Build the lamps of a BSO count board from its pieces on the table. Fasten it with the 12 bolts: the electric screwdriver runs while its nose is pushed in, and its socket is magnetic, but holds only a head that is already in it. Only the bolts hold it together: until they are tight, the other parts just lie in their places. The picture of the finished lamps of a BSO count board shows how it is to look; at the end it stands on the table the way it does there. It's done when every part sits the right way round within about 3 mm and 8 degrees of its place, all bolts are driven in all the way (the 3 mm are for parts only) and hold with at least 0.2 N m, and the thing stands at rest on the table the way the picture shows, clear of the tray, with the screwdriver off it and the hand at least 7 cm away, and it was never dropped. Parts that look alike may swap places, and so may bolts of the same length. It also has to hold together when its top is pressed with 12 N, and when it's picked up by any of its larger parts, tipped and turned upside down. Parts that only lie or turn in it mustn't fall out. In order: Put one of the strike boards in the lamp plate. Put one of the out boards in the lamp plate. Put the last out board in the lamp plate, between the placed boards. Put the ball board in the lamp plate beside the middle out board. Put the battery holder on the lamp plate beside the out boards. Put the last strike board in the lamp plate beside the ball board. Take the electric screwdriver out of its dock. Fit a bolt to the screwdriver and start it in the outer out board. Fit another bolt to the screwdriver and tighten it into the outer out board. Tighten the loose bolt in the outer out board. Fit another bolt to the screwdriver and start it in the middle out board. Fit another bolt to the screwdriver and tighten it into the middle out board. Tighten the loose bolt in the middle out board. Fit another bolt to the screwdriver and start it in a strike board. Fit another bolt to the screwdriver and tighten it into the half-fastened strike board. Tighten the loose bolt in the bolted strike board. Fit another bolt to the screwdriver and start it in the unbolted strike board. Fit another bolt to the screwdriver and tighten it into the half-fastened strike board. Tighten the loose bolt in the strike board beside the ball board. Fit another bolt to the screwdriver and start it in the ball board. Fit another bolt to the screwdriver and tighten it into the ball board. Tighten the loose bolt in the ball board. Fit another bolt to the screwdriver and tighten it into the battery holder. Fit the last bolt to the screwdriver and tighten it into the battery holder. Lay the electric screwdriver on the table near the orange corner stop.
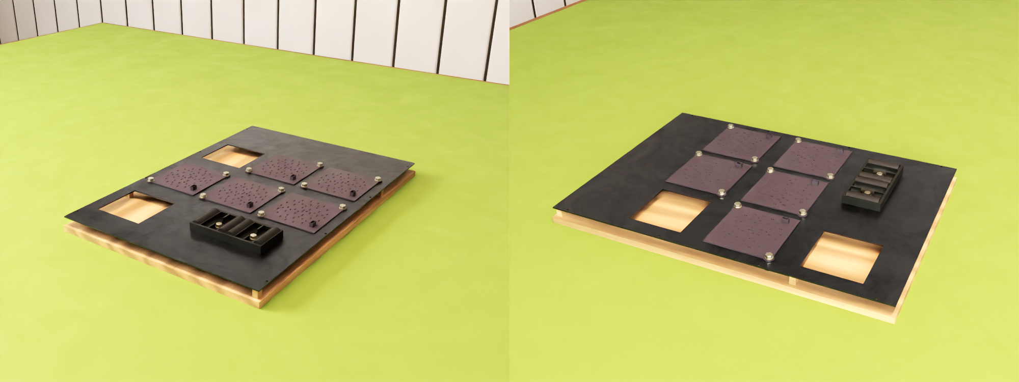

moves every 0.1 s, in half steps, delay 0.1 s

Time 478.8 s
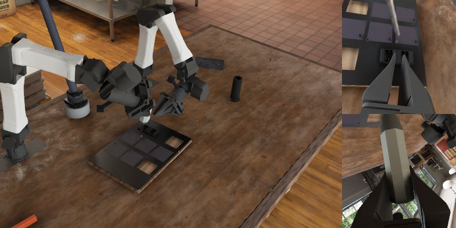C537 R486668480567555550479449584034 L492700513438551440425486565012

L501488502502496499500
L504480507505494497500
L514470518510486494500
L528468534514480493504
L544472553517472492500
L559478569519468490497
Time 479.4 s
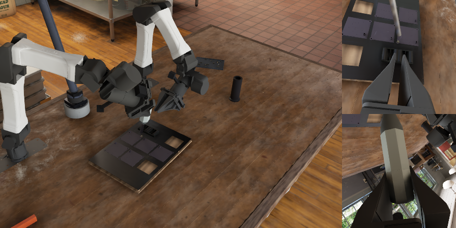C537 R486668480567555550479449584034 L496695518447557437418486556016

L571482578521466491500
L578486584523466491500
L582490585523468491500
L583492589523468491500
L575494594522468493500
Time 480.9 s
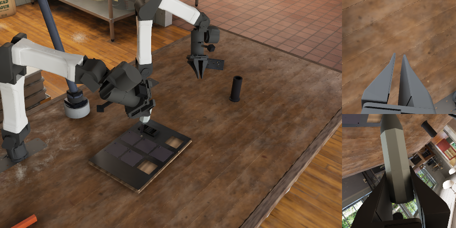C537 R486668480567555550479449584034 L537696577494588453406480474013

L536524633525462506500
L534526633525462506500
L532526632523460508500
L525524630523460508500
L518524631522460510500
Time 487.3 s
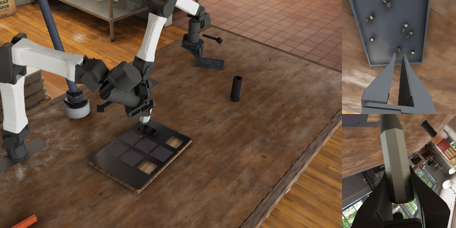C537 R486668480567555550479449584034 L542715646490599495458491410013

L497516497
L498518500498502501500
L498522501
L498524501496504499500
L498522500
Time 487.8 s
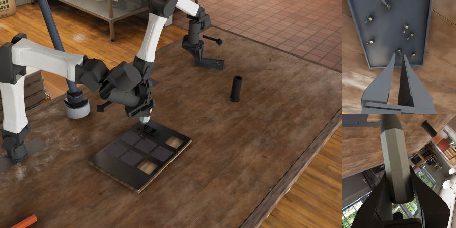C537 R486668480567555550479449584034 L542717646491599495457491410013

L496518499
L496514499
hold
hold
hold
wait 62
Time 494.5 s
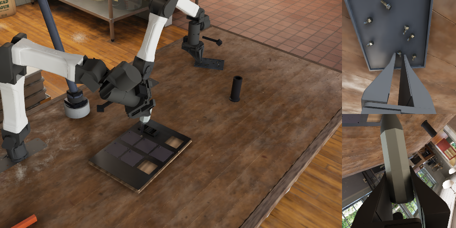C537 R486668480567555550479449584034 L542717646491599494456491410013

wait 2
L496514499498500501497
hold
L495514497497502503497
hold
L494514499497500503497
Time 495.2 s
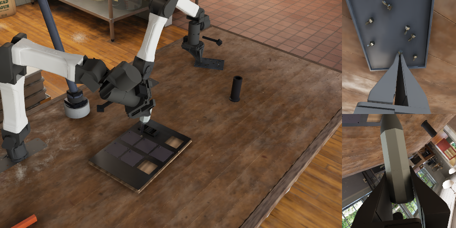C537 R486668480567555550479449584034 L542717646492599494456491411003

hold
hold
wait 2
L495514497497500503506
hold
hold
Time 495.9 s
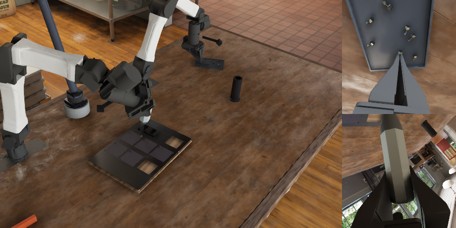C537 R486668480567555550479449584034 L542717646492599494456491410002

L494514499497500503506
hold
hold
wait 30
R510444509503494480500 L498500500498502500500
R507430512500492477500 L505478503499504496500
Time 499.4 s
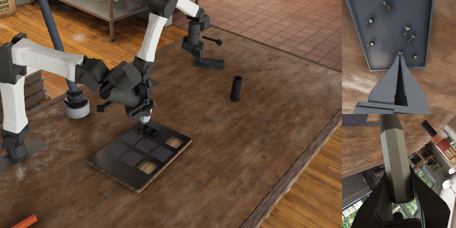C537 R486668480567555550479449584034 L542717646492599494456491411002

R507412520495490472500 L507460496495510495500
R506394533490488465500 L510446484492516492500
R505380553485486455500 L508446461485524492500
R502370575483482446500 L500452434481530493500
R501364593482480440500 L499460415479534493500
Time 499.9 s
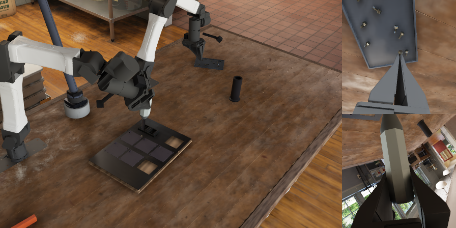C537 R486660487569552550469459586034 L542710640493599486445484418002

R499370603483478436500 L501464405478538490500
R496382606485480436500 L499468399475538492500
R494390604489482439500 L495470398475538494500
R497400594492484442500 L493472399475538494500
R498410582495486445500 L490474401475536492500
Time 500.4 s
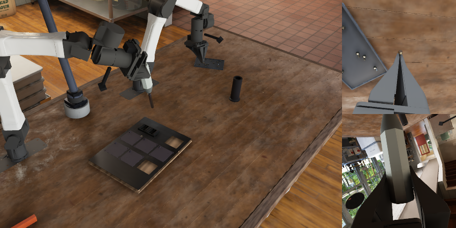C537 R484647507575537555449480583034 L543704621493596471425476438002

R504426565500490451500 L486476400475536492500
R511442546 L481476398475536494500
R517452531 L476476399475536494500
R518452519505498470500 L470478398474536496500
R518444511505498472500 L466478398474536496500
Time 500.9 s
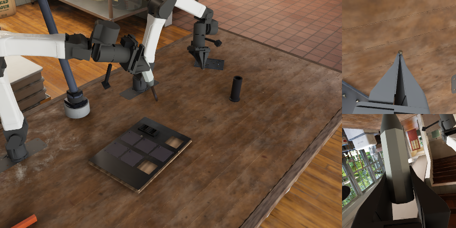C537 R484650516575532558444486581034 L540701600488590457411471464002

R519438507 L464480398472536495500
L462480397472536495500
L462480397474534497500
L460480399474534497500
L456484404472534495500
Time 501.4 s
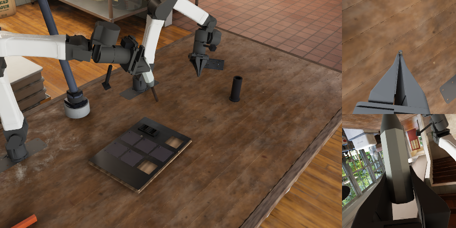C537 R484650516575532558443486581034 L534698579478581445405470494002

L451488407472532495500
L449492409472532497500
L447494410472532497500
L444494411472532497500
L442494411471532499500
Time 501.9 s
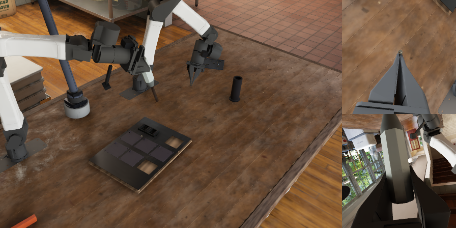C537 R484651516575532558443486581034 L524697561465569436406472522002

L440494412471530501500
L437496414471530501500
L432500417471530501500
L428504420470530503500
L425508423470528505500
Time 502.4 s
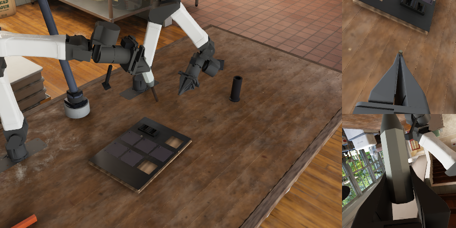C537 R484651516575532558443486581034 L511696543450555433414479547002

L425510429472526505500
L430510435474524506500
L444506446478520507500
L457506460484514506500
L473504475491508504500
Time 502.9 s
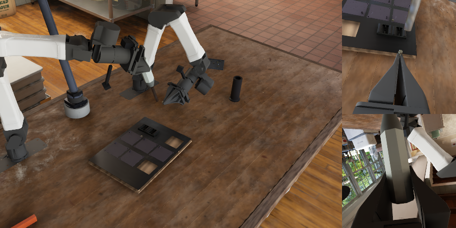C537 R484651516575532558443486581034 L498697530437542434424486564002

hold
L493504494
L495504497499500504500
L497502497
hold
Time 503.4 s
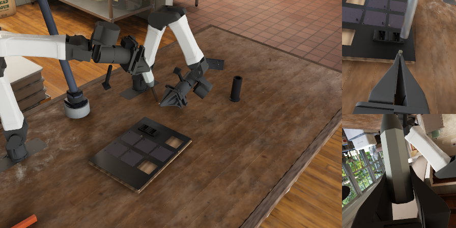C537 R484651516575532558443486581034 L496698529436541435425487565002

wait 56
R517434506
R515430508 L499496498
R513426507 L499492496
R511424507 L498488493497498505500
L498484491496498507500
L497480489496498509500
L495478488496498509500
